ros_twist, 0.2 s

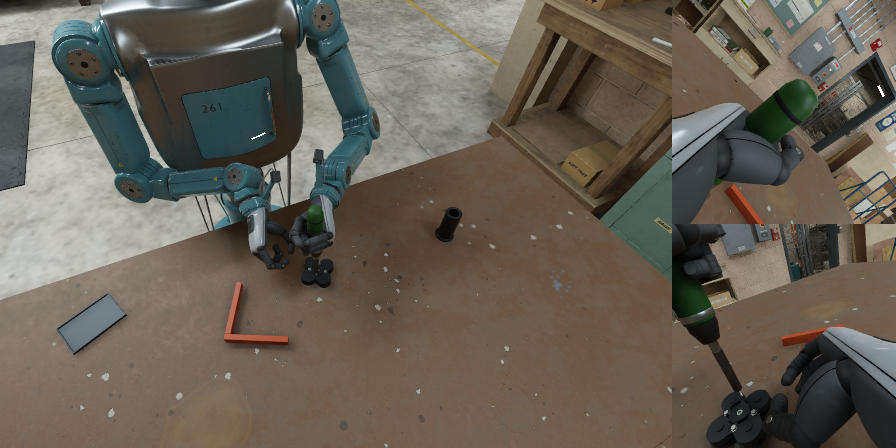R 466 11 49, 59 57 -58, 69 -72 0, 5, tips 18 33 106, 18 62 108, 6 43 74. L 524 -11 192, 22 -98 2, -97 -21 12, 0, tips 35 -64 102, 20 -38 68, 6 -38 66. Base. Camera 893 -102 744, -54 28 -79, 43 90 3

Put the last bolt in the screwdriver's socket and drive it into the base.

right_twist: {linear: {x: 0.000, y: 0.000, z: 0.000}, angular: {x: 0.00, y: 0.00, z: 0.00}}
right_gripper: {position: 0.005}
right_thumb: {thumb_x: 0.000, thumb_y: 0.000, thumb_z: 0.000}
right_index: {index_x: 0.000, index_y: 0.000, index_z: 0.000}
right_middle: {middle_x: 0.000, middle_y: 0.000, middle_z: 0.000}
left_twist: {linear: {x: 0.004, y: -0.006, z: -0.021}, angular: {x: 0.00, y: 0.00, z: 0.00}}
left_gripper: {position: 0.000}
left_thumb: {thumb_x: 0.000, thumb_y: 0.000, thumb_z: 0.000}
left_index: {index_x: 0.000, index_y: 0.000, index_z: 0.000}
left_middle: {middle_x: 0.000, middle_y: 0.000, middle_z: 0.000}
cmd_vel: {linear: {x: 0.000, y: 0.000}, angular: {z: 0.00}}
